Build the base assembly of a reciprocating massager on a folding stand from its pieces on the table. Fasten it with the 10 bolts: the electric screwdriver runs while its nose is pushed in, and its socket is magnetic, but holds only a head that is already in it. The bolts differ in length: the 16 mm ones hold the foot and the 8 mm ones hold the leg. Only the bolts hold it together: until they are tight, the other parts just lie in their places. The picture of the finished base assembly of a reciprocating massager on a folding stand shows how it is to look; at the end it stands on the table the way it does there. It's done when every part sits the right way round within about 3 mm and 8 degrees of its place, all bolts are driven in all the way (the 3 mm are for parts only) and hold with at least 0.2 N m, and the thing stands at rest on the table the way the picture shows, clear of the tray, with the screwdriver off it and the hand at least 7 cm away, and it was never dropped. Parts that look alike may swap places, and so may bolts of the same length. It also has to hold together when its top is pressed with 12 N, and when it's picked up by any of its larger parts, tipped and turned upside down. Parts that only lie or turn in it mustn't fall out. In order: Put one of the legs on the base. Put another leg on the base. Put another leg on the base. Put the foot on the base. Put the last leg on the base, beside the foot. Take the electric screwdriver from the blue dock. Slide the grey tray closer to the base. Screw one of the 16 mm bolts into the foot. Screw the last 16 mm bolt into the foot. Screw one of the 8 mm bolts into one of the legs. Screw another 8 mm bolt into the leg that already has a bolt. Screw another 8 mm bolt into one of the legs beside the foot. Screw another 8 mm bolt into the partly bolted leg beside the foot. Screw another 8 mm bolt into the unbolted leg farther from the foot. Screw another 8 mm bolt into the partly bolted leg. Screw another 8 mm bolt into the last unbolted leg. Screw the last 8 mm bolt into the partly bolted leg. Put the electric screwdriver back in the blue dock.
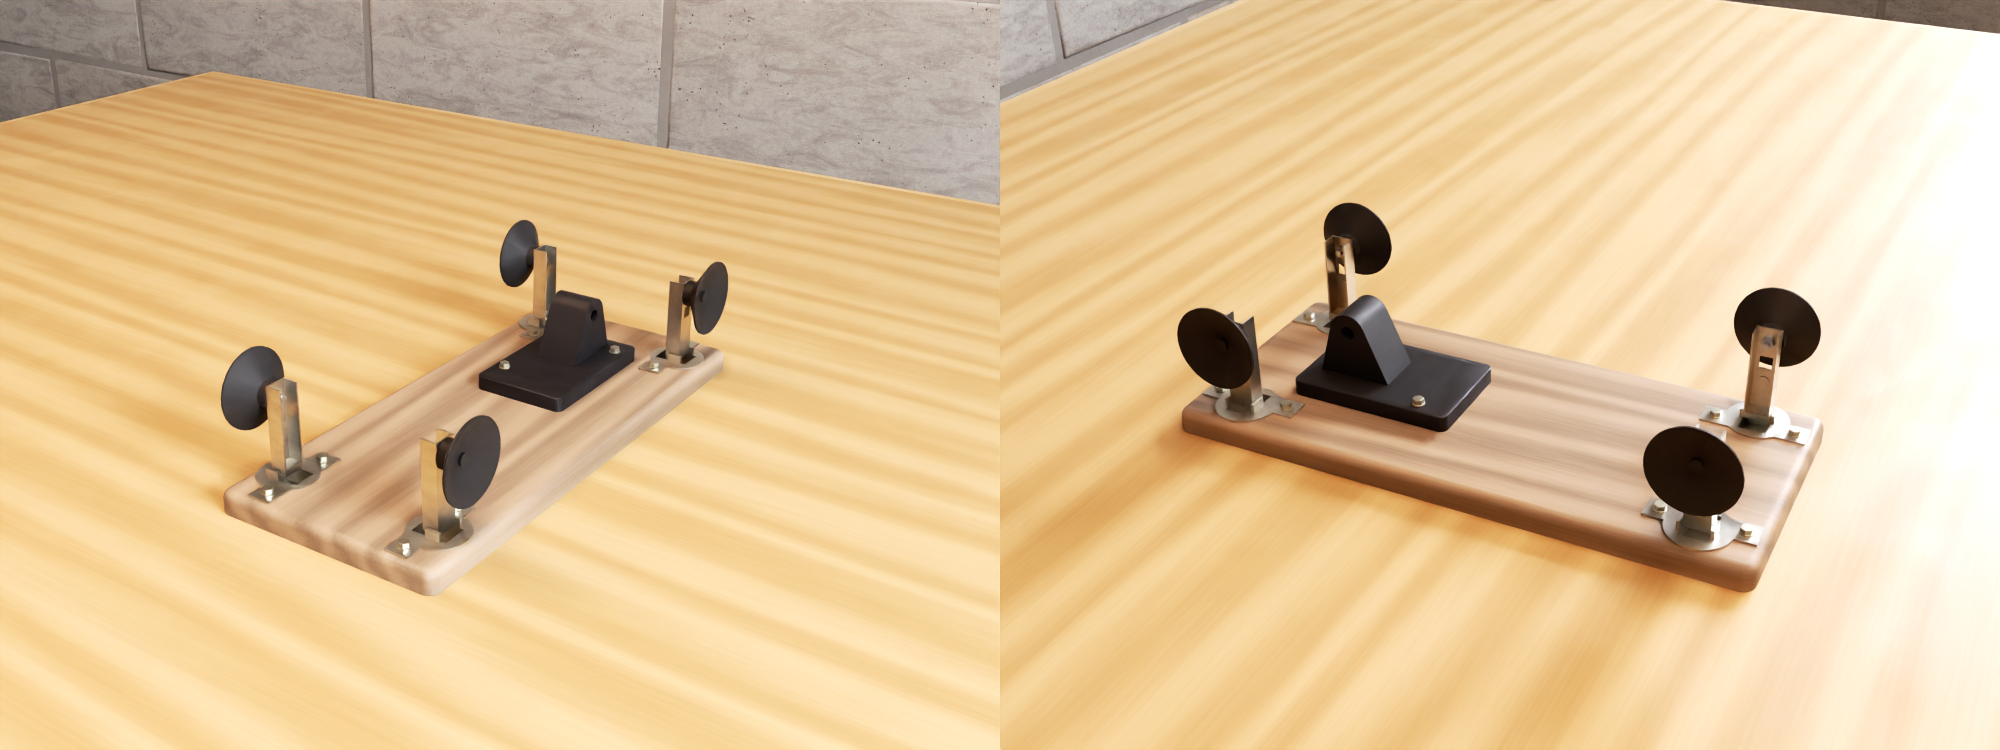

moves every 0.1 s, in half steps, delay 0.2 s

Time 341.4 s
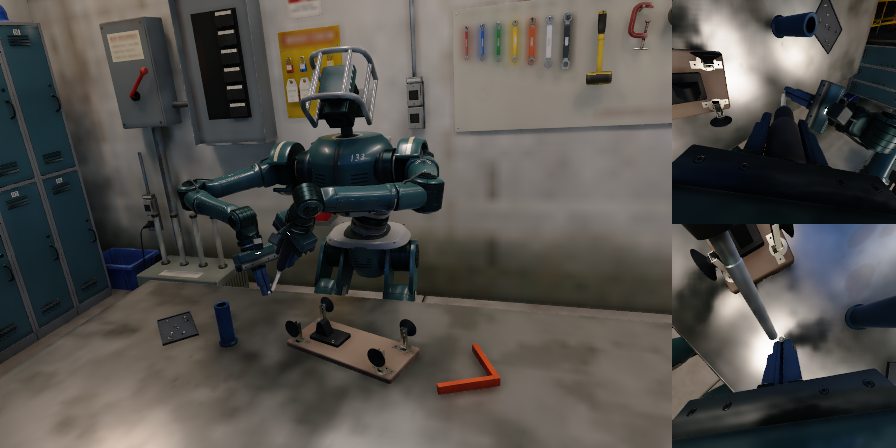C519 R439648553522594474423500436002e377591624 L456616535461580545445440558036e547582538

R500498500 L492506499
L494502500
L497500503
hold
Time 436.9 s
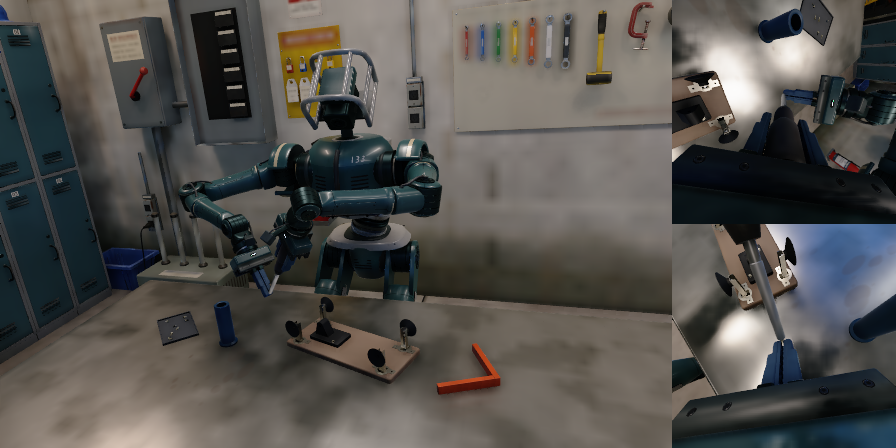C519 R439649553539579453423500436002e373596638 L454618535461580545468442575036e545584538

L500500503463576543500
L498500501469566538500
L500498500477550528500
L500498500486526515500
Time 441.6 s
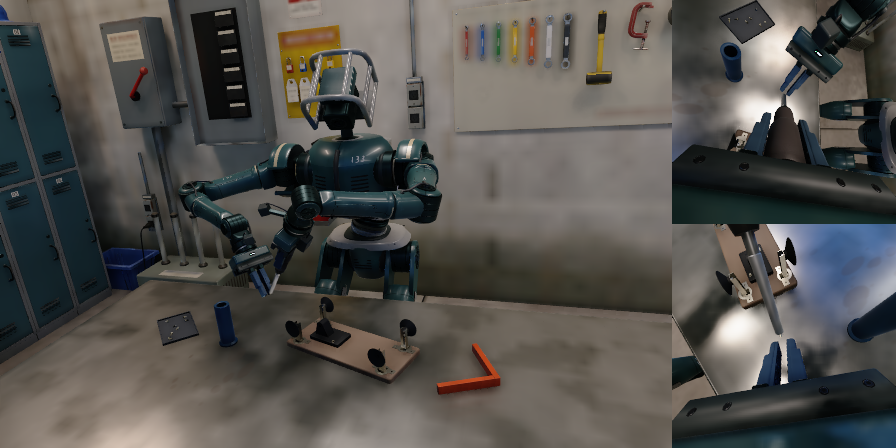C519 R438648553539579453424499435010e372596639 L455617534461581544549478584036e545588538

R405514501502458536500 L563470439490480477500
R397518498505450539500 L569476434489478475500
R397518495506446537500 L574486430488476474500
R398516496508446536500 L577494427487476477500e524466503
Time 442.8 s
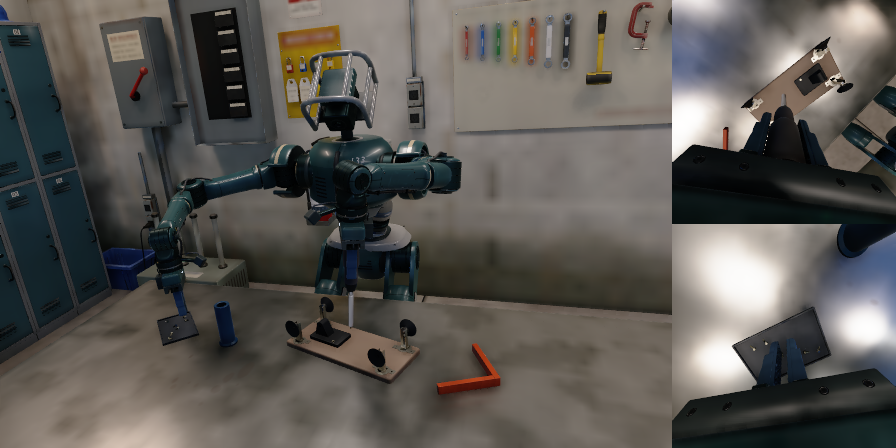C519 R376658552507600494529492404010e375592629 L500611493492599507493492599036e559572539

R487518501 L517552483496494495500
R497510500501498502500 L508542493
L504526499
R500500500 L501512502
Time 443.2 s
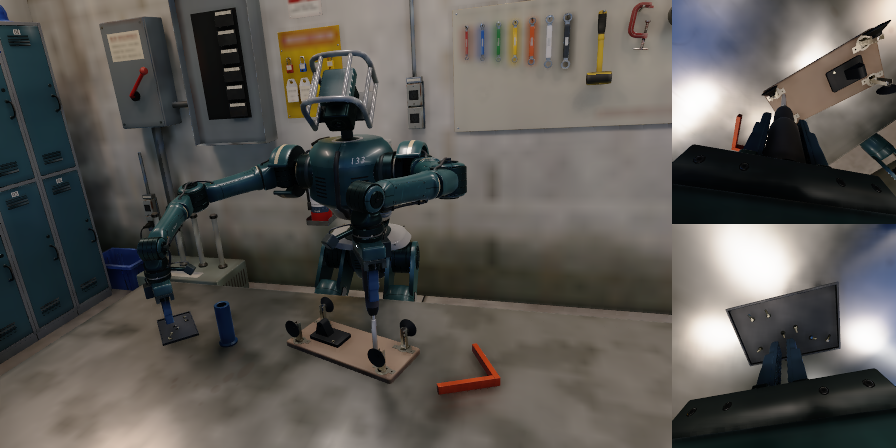C519 R368663552501600499543499410010e377593625 L508624485499600500483500598036e562577538

hold
hold
L500496500
hold
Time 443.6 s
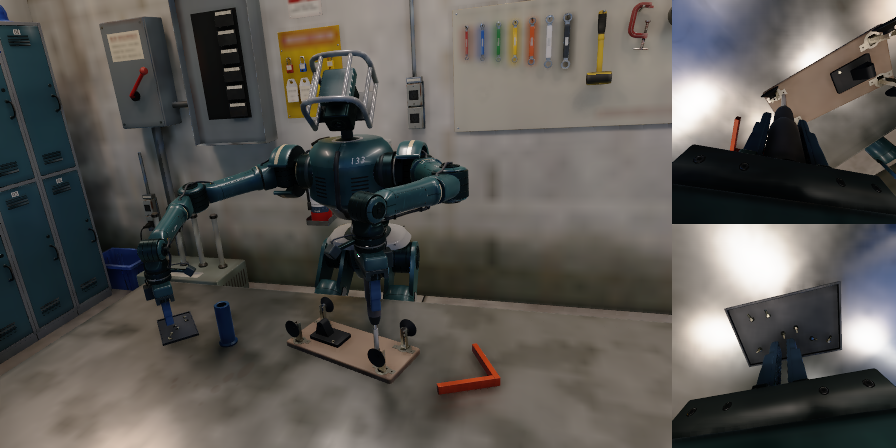C519 R368663552501600500544500410010e377593625 L509626485499600500483500598036e562577538

hold
hold
hold
hold
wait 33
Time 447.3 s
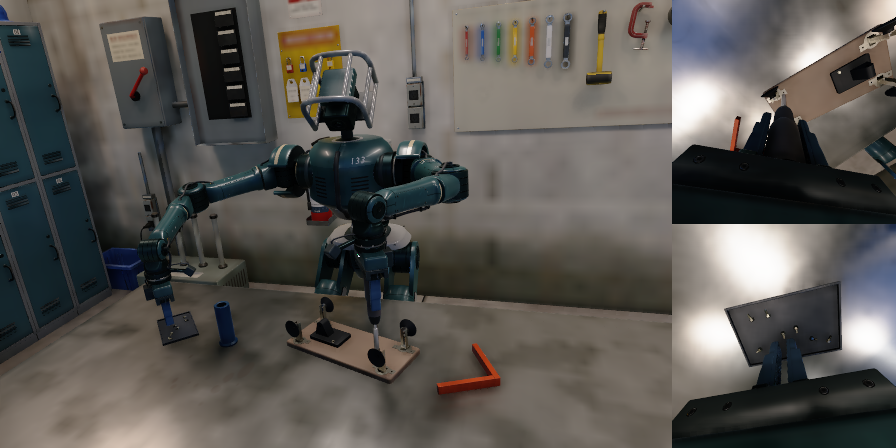C519 R368663552501600500544500410010e377593625 L508626485499600500483500599036e562577538

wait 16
R500502500 L496498498
R500504500 L493498495
R502508499 L493498495
R502514499 L497500497
R500514500
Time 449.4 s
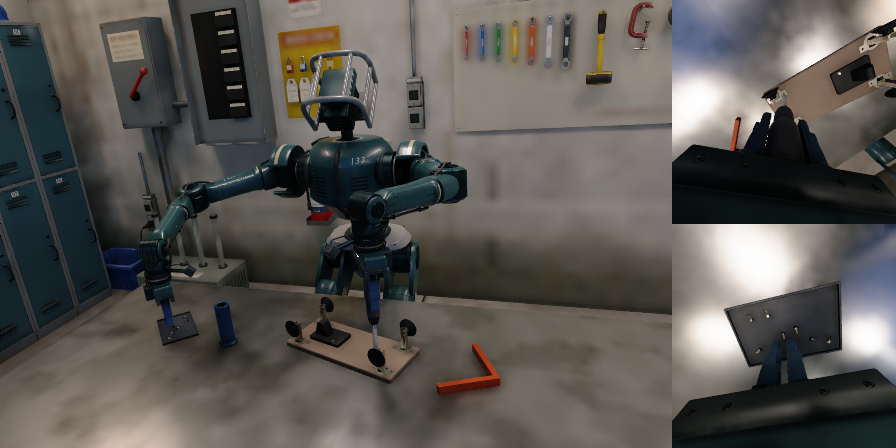C519 R368663552501600500543499410010e377594625 L508626484499600500483500598036e561577538

R500512500 L502500499
R502510499 L500502500
R502506499 L500504500
R500502500 L500504500
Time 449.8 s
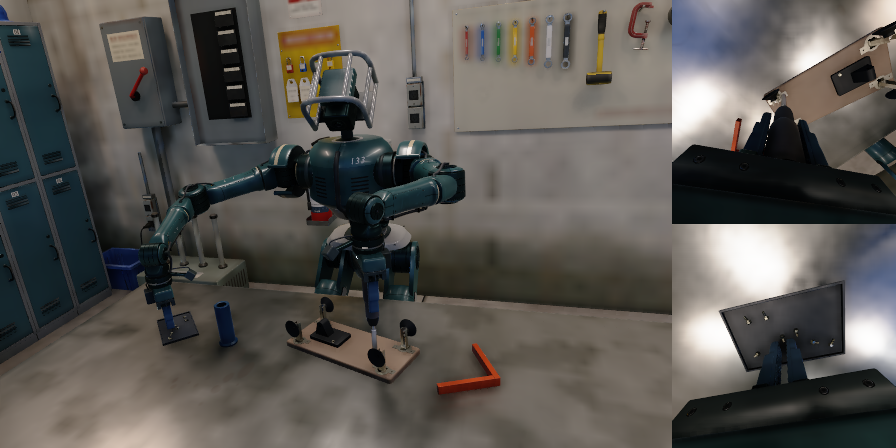C519 R368666551501600500543500410010e377595624 L507626484499600500483500599036e560578538

L500502500
R500502500500500500490
hold
hold
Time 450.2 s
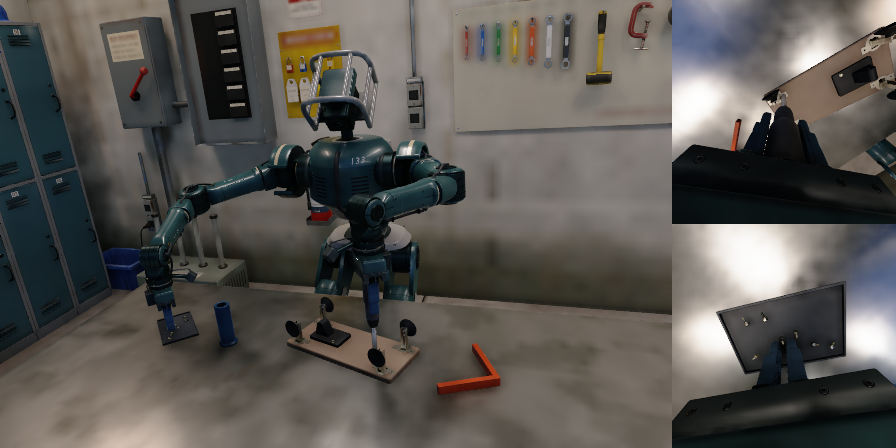C519 R368667551501600500544499410010e377595624 L507627483499600500483500598036e560578538

hold
hold
hold
hold
hold
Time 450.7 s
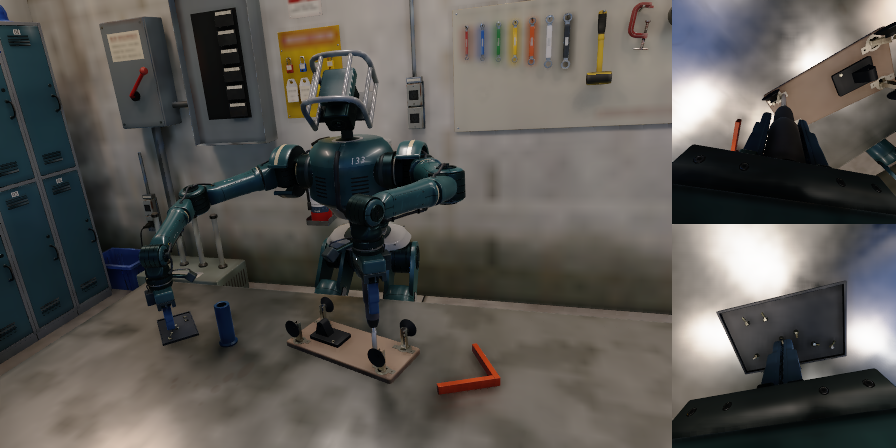C519 R368667551501600500543500410002e377595624 L507627484499600500483500599036e560578538

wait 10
R503494500 L498498501
R504486502499502498500 L498496504
R521474500495510497500 L501494504
R545466500491522492500 L501492502
R574466502488538486500 L501494502
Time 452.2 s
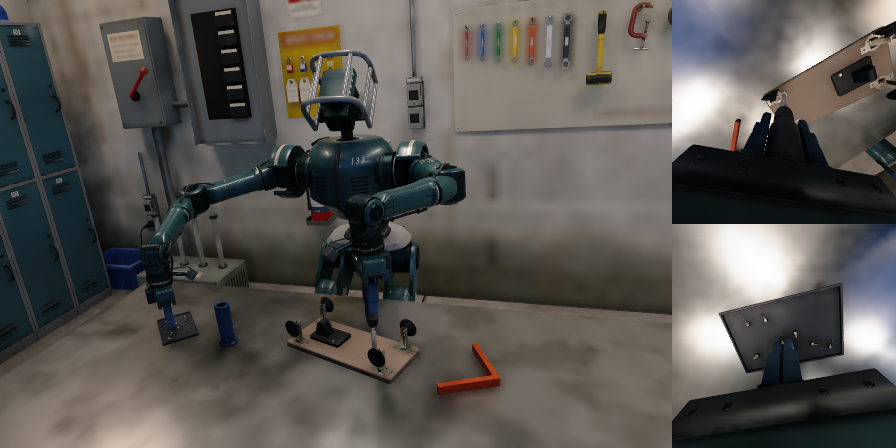C519 R369665551501600499542499409002e377595624 L507627484499600500483500599036e560578538

R598472502486550478500
R612478503485556474500 L500500500
R615482503486558472500
R613484504488558468500 L498502501
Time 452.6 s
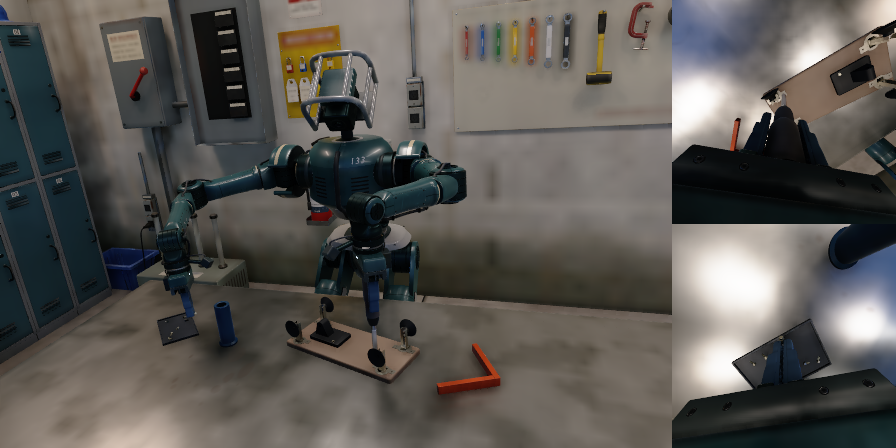C519 R390658552513598485505484401002e373593634 L508627484499600500483500598036e561578538

R612484500488558465500 L498502501
R610482501491556463500e496502514 L500502500
R612480500493554461500
R605482501495552461500
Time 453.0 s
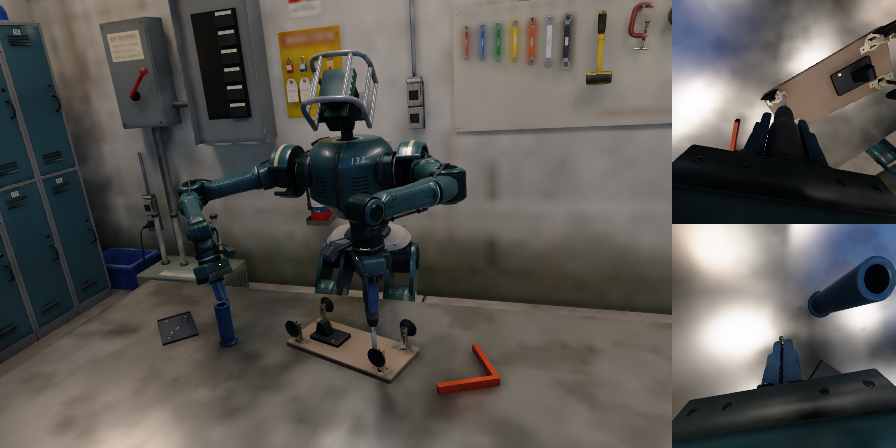C519 R412654552525592470464480409002e372594638 L507627484499600500483500599036e561578538

R599486501498548459500
R579488502499536466500
R555490502499524477500
R530494500499514487500
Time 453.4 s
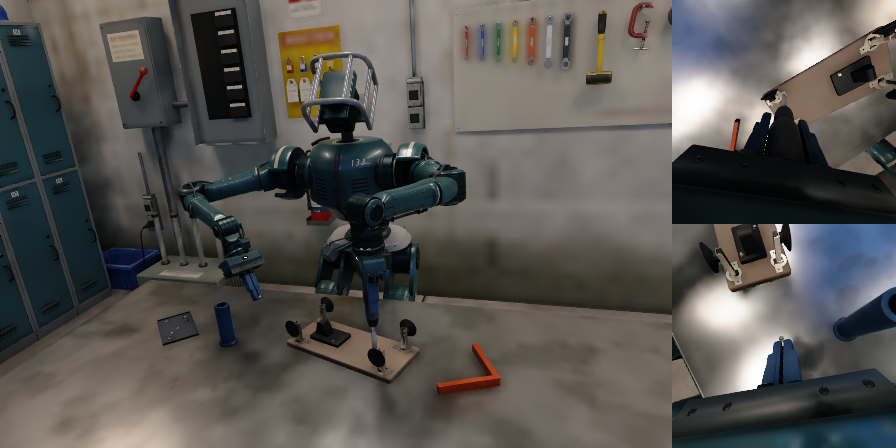C519 R436650552537581456428495431002e372597638 L507627484499600500483500599036e561579538

R510498499500506494500
hold
hold
hold
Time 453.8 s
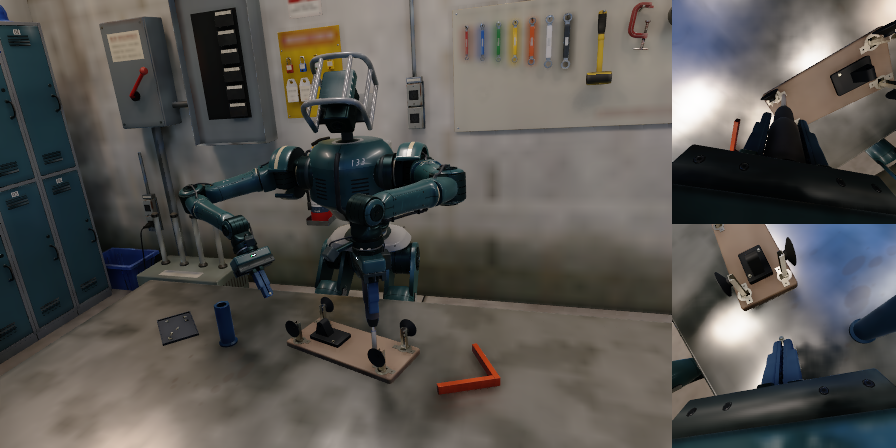C519 R439649552539579453423500436002e373598638 L507627484499600500483500599036e561579538

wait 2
L500498500
L500496497
L500494494
L499492496
L499492498
hold
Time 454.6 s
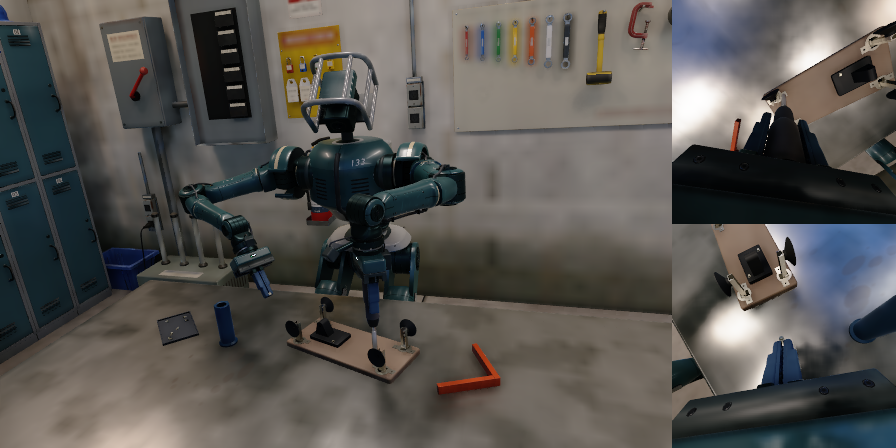C519 R439649552539579453423500436002e373598638 L507627484499600500483500598036e560579538

L497500500
L497502500
L500504500
L500502500
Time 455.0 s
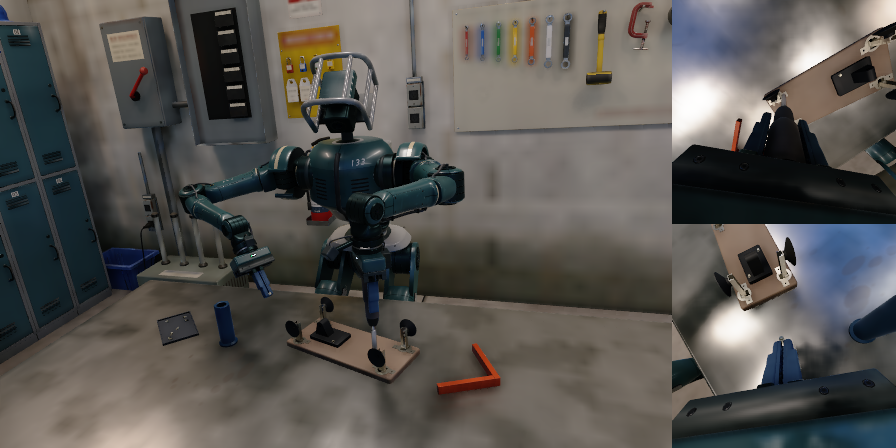C519 R439649552539579453423500436002e373598638 L507627483499600500483500598036e560578538

hold
L498500501
hold
hold
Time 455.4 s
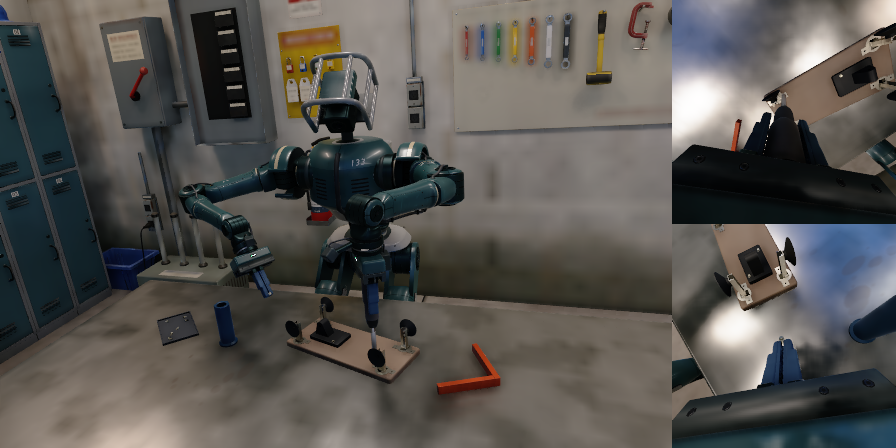C519 R439649552539579453423500436002e373598638 L507627483499600500483500599036e559579538

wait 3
L500498503
L501496504
hold
L500496500
